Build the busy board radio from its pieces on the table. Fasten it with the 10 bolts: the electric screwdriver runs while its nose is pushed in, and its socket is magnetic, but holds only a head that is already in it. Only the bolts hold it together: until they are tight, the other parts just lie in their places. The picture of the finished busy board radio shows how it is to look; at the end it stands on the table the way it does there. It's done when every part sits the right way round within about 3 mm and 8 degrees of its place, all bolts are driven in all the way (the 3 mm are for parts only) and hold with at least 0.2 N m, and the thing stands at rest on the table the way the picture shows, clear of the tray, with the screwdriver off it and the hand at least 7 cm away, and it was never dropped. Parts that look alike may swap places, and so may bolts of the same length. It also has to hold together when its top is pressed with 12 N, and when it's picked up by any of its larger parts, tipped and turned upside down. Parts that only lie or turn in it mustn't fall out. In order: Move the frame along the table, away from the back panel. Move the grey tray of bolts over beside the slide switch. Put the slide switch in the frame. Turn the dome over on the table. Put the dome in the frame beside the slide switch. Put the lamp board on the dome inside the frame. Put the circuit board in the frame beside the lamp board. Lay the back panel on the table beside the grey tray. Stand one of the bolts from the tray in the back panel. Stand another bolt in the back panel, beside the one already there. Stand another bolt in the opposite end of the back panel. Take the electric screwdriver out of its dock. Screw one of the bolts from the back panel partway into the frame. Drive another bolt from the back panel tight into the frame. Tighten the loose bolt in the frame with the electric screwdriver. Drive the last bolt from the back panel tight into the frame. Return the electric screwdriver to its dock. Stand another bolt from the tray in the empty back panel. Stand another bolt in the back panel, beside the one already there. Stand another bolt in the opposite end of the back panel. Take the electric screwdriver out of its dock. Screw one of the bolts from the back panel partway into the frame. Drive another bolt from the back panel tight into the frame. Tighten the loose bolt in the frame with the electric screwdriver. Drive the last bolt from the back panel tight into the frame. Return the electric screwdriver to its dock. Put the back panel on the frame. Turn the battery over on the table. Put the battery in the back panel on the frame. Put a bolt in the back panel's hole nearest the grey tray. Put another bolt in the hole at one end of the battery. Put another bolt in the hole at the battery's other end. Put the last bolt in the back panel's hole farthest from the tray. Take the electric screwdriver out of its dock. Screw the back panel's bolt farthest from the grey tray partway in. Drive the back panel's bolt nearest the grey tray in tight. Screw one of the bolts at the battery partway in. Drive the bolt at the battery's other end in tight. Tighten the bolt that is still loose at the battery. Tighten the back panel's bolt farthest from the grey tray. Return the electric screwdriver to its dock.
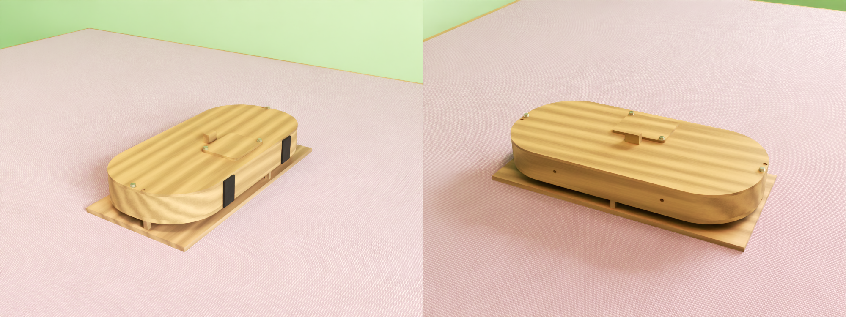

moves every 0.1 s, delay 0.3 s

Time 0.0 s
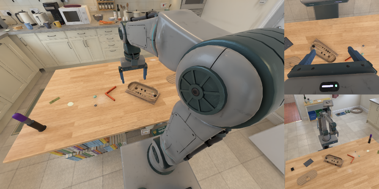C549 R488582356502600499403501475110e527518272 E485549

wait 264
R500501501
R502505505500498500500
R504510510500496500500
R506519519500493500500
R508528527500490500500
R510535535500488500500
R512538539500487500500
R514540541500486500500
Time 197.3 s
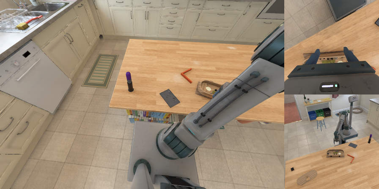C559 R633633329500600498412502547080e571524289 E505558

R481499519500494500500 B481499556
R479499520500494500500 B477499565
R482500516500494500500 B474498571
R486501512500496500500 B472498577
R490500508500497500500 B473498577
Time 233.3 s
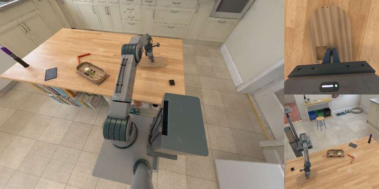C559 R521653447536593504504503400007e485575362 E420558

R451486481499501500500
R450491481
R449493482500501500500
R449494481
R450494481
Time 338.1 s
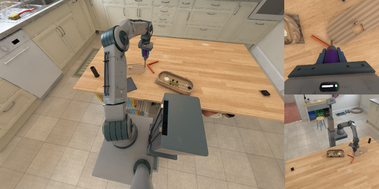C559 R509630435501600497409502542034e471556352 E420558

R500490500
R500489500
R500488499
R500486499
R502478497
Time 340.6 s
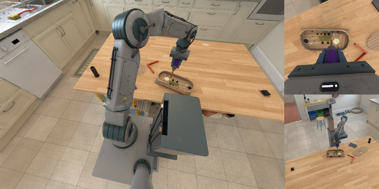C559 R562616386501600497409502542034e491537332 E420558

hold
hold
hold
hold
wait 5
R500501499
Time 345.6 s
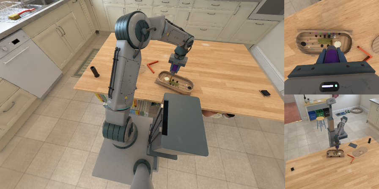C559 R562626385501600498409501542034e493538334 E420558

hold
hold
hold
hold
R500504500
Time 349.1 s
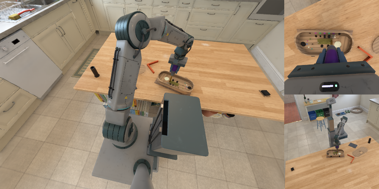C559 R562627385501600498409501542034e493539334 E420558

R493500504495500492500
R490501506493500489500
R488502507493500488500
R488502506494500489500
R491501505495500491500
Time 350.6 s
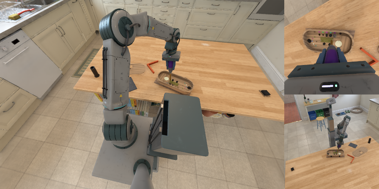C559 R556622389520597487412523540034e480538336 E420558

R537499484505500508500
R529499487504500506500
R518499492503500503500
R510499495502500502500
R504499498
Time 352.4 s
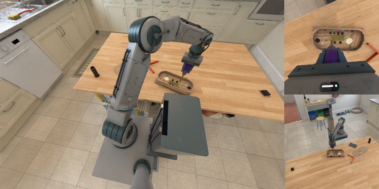C559 R580619378501600498409501542034e503541332 E420558

R500505500
R501503500500501500500
R501501500500508500500
R501500500500517500500
R500500501500526500500
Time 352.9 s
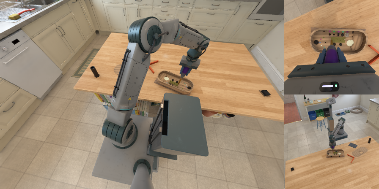C559 R579624378501600498409501542034e503541333 E420558

R499500500500531500500
R499500500500534500500
R499500499500534500500
R500499499500534500500
R500499499500534500500
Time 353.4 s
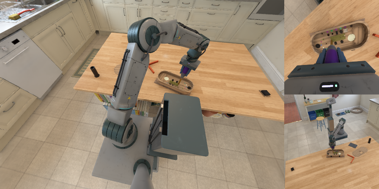C559 R580625376500600498433501574034e501543336 E420558

R501498499500534500500e494509511
R501498500499532500500
R500498501499513500500
R500498501500489500500
R500498499501473500500
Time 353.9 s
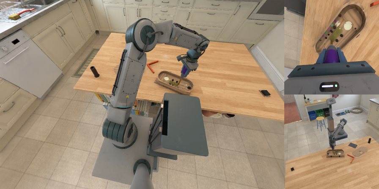C559 R581625374499600499481501598034e499546339 E420558

R500499499501468500500
R500499499500466500500
R500499499500466500500
R500499500500467500500
R500500500500470500500
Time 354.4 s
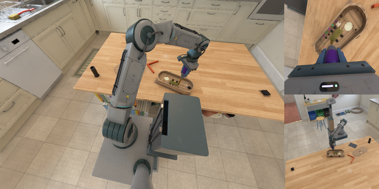C559 R581625375499600498466501594034e499545339 E420558

R500500500500480500500
R500499500500492500500
hold
hold
hold
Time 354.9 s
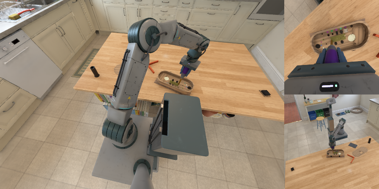C559 R580625377500600498423501564034e502543335 E420558

hold
hold
hold
R500500500
R500502499
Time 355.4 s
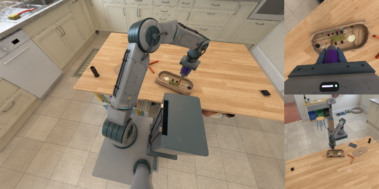C559 R580625377500600498422502563034e502543335 E420558

R500503499
R500504499
R500504500
R500504500
R500504500
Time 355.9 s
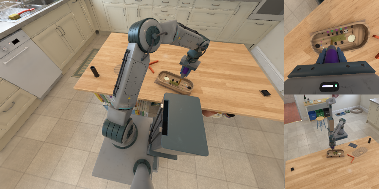C559 R580625377500600498422501563034e502543335 E420558

hold
hold
hold
hold
hold
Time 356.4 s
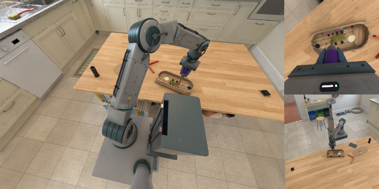C559 R580626377500600498422501563034e503543335 E420558

hold
hold
R500504500
hold
hold
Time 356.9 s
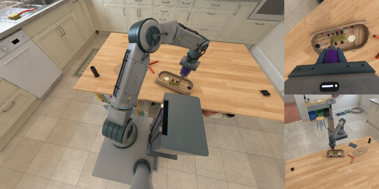C559 R580626377500600498422501563034e503543335 E420558

hold
hold
hold
hold
R499504500
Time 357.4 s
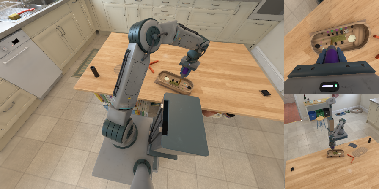C559 R580626377500600498422501563034e503543335 E420558

hold
hold
hold
hold
hold
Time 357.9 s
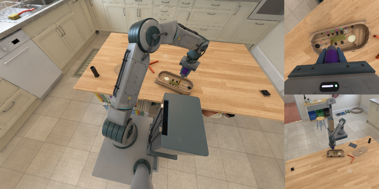C559 R580626377500600498422501563034e502543335 E420558

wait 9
R500503500
R500501501
R501499500500500501500
R503499499502500503500
R506500496505500507500
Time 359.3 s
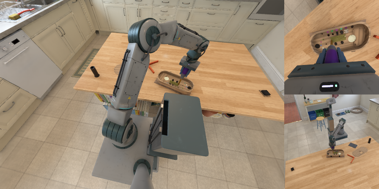C559 R580626377500600498422501563034e502543335 E420558

R510501494506500510500
R512501494507500512500
R512502494507500511500
R510502494506500509500
R506500496504500505500
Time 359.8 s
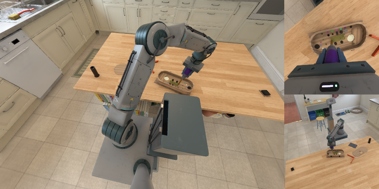C559 R585626375486599506423486563034e512545332 E420558

R503497499501500501500
R501493500499500498500
R501488499
R500483498
R498481500
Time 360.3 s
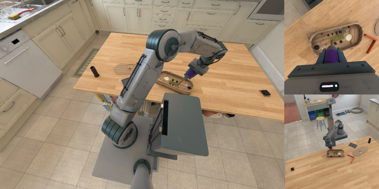C559 R588626373479597510425477562034e518548330 E420558

R490475505500499499500
R480471510
R466477517499498498500
R456486523498497498500
R448492526498496498500
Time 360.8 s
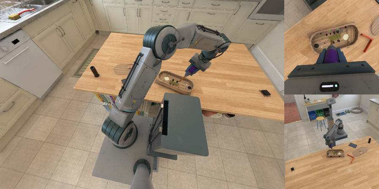C559 R585617374480597510424478561034e515545329 E420558

R447492525499496498500
R447493524499496498500
R447494524499496498500
R446496523499496498500
R445496521499496498500
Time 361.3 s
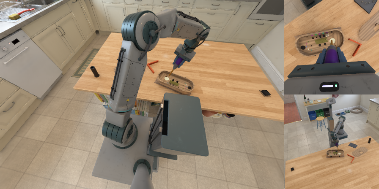C559 R561611386483598507420482557034e499536328 E420558

R443497518499496499500
R443498517499496499500
R445499517499496498500
R448500518499496498500
R448499518499496498500
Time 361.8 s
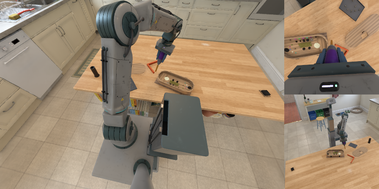C559 R529609398487599504415487551034e481530325 E420558

R447498517499497498500
R444498516500497498500
R444499516500496498500
R444500516500496498500e474503504
R444502517499496498500
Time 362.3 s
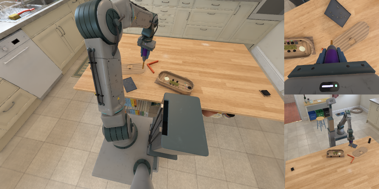C559 R504609406490600501412491546034e472529324 E420558

R444502517499496498500
R446502516499497498500
R445501517500497498500
R444502518500496497500
R445503520500496497500
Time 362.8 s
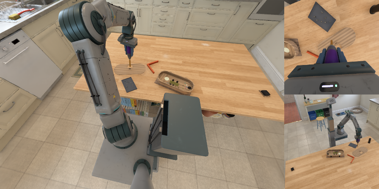C559 R472610416495600500408495540034e457533327 E420558

R446504520500496498500
R447505519500496498500
R452508517500497498500
R466516512500498499500
R482523508
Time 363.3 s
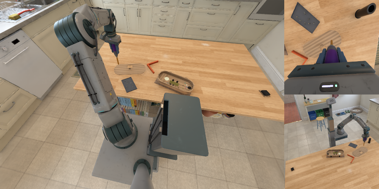C559 R446612425499600499406499534034e447540332 E420558

R494521504500499500500
R499514501
R501506500
hold
hold
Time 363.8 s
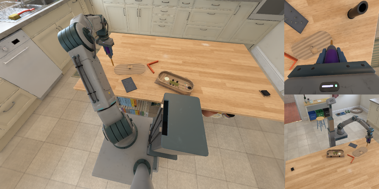C559 R433621430501600498405501531034e440549339 E420558

R500499499
hold
hold
hold
hold
hold
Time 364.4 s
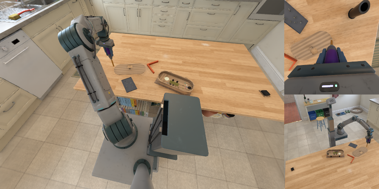C559 R434622430501600499405501531034e440549339 E420558

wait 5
R500501499
R500506498
R499511497
R499515497
R499514497
R500509498
R500504499
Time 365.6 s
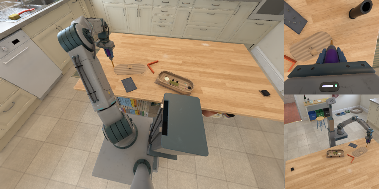C559 R434626429501600499405501531034e439549339 E420558

R500501500
R500500500
hold
hold
hold
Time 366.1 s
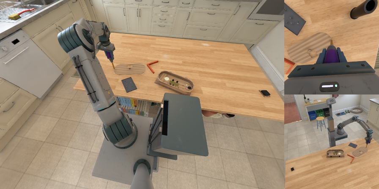C559 R433630428501600499405501531034e439550339 E420558

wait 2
R500499500500495500500
R500500500500486500500
R501500500500476500500
R501500500500470500500
R500500500500467500500
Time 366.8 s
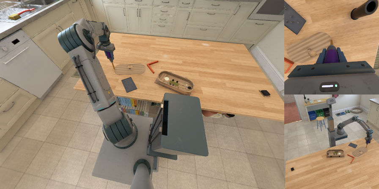C559 R433630429501600499403501523034e439550339 E420558

R500501499500466500500
R500501500500466500500
R501500500500466500500
R500500501499466500500
R500500501499466500500
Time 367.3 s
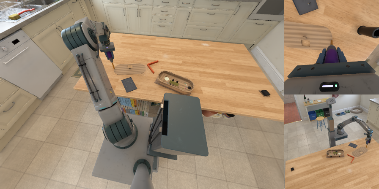C559 R431630429502600500406501466034e443549340 E420558

R500500501500480500500
R500500500500504500500
R500500500500522500500
R500499500500529500500
R500499499500531500500
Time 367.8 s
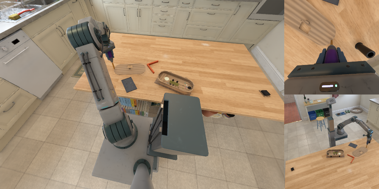C559 R429630428502600500425501434034e446548341 E420558

R499499499500532500500
R499499500500532500500
R500499500500531500500
R500499500500528500500
R500500500500523500500
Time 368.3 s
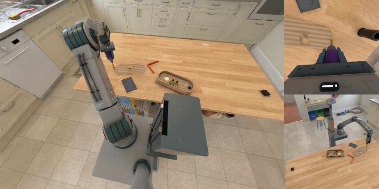C559 R431630429502600499402501483034e442550341 E420558

R500500500500516500500
hold
R500499499501502500500
hold
hold
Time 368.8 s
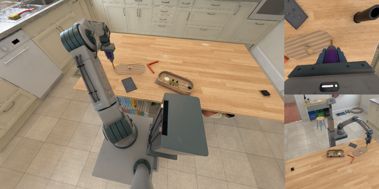C559 R433630429501600498402501517034e440550340 E420558

hold
hold
hold
hold
R500497500
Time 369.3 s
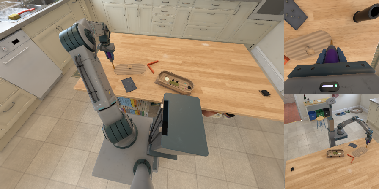C559 R433630429501600499402501518034e440550340 E420558

R500496500
R500495500
R500494499
R500492500
R500491500
R500490500
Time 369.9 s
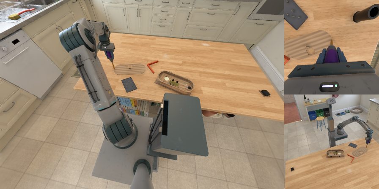C559 R433629429501600499402501518034e440550340 E420558

R500488500
R500485500
R503480499
R509471497
R520467492
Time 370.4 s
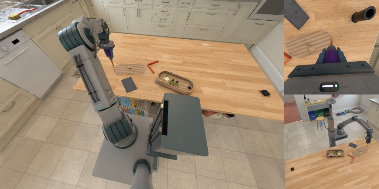C559 R433624429501600499402501518034e440549339 E420558

R535474487
R548486482
R554492480
R555494479
R555494478
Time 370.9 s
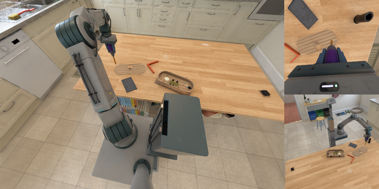C559 R443612425501600499402501518034e445542334 E420558

R556495479
R555495479
R554497479
R554499479
R555500479
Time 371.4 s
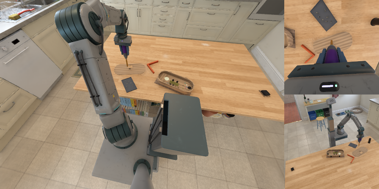C559 R474609414501600499402501518034e459531325 E420558

R556499479
R555498478
R555498478
R554499479
R554501480
